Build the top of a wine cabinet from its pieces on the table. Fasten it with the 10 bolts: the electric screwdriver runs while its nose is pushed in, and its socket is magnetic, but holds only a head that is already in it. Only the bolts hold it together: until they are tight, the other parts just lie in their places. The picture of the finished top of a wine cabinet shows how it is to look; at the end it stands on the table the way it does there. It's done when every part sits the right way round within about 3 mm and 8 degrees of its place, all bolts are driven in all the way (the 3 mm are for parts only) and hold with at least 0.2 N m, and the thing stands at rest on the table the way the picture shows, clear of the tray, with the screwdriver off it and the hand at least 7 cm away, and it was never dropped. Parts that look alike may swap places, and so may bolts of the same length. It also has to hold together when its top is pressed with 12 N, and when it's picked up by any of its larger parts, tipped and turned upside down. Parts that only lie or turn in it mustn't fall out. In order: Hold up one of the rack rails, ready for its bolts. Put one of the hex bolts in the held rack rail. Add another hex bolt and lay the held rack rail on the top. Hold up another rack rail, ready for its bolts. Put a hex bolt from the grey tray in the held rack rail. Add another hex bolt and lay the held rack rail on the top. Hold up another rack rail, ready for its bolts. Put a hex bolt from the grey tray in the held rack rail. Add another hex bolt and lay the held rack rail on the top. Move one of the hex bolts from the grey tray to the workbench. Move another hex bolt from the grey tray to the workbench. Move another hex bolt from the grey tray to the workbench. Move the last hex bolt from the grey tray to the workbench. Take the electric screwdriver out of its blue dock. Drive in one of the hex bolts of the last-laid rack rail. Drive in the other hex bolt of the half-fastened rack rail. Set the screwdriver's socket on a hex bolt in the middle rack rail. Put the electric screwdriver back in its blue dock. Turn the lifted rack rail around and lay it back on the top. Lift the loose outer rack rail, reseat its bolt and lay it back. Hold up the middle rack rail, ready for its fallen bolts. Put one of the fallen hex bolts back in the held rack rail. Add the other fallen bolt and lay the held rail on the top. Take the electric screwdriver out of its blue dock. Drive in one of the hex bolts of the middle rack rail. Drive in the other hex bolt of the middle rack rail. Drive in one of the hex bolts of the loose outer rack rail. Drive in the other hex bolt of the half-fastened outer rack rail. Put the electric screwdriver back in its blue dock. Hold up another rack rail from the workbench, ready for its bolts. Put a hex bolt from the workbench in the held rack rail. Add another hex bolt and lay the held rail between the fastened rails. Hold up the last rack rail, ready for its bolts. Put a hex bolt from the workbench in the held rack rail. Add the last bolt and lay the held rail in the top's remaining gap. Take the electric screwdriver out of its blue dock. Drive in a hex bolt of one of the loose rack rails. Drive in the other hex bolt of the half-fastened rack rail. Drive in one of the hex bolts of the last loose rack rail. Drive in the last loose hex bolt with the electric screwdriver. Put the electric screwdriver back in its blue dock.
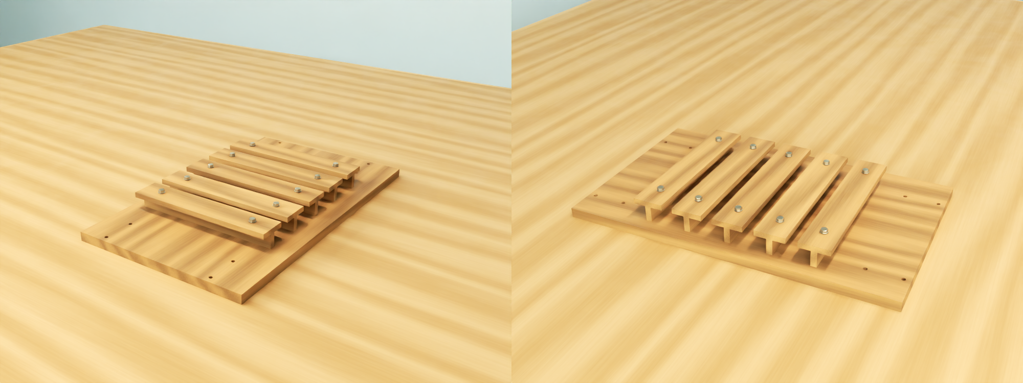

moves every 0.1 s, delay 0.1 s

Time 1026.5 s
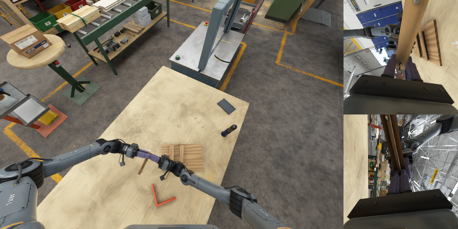C564 R459687274411475537506411455005e573647220 L464687273596520479492588546028e373606245 E500564

hold
hold
hold
hold
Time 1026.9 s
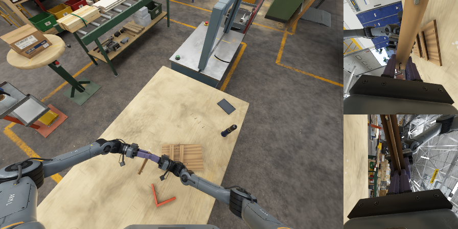C564 R459687274411475537506411455005e573647220 L464687273596520479492588546028e373606245 E500564

hold
hold
hold
hold
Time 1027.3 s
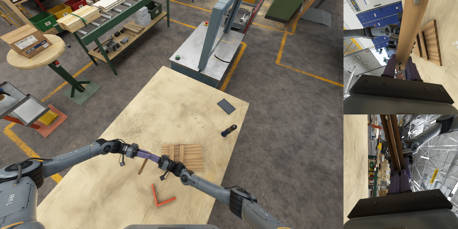C564 R459687274411475537506411455005e573647220 L464687273596520479492588546028e373606245 E500564

hold
hold
hold
hold
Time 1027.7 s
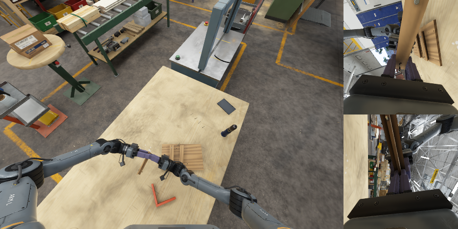C564 R459687274411475537506411455005e573647220 L464687273596520479492588546028e373606245 E500564

hold
hold
hold
hold
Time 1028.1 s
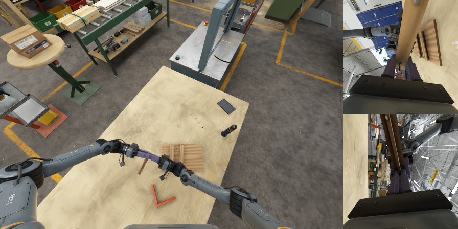C564 R459687274411475537506411455005e573647220 L464687273596520479492588546028e373606245 E500564

hold
hold
hold
hold
